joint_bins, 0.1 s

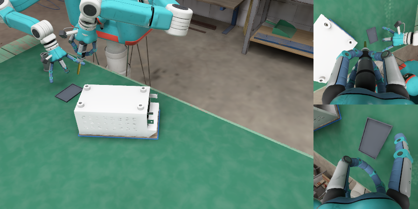R joints 70 37 -73 112 -105 64 28, 372 -5 85, 0 42 -91, -51 -78 -36, 0, tips 0 -4 110, 81 0 119, 0 4 110, -84 0 118. L joints 81 66 -54 105 -69 84 -6, 446 188 292, 0 -39 -92, 41 -84 35, 22, tips 0 17 123, 18 0 122, 0 -18 122, -17 0 122. Torso joints 405. Base. Camera 1129 886 848, -66 -36 -66, -48 87 0

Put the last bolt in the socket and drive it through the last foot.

119 135 134 138 125 122 146 0 128 127 128 130 128 126 128 129 129 128 128 128 122 132 131 138 130 119 134 15 128 128 128 128 128 128 128 128 128 128 128 128 128 128 128 128
